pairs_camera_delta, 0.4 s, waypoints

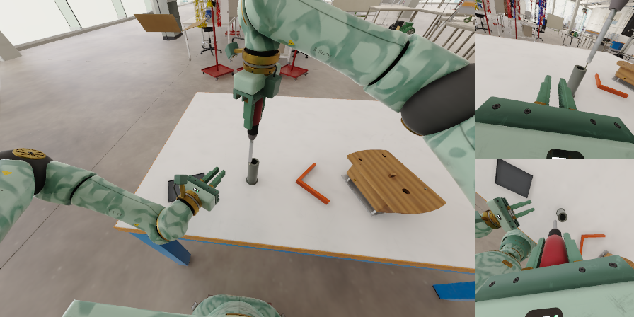R 39 -98 403, -3 66 75, 59 -60 54, 35. L -62 47 525, 51 -54 67, 86 38 -34, 16. Base. Head 5 48. Camera 1297, 0 -67 -74

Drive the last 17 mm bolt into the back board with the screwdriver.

R: position x=+163 y=-1 z=+13 rotation rx=-0.3 ry=+0.2 rz=-0.2 grip=-10 | L: position x=-70 y=-33 z=+2 rotation rx=-16.6 ry=-7.0 rz=+7.1 | base forward=+0 left=+0 turn_left=+0.0
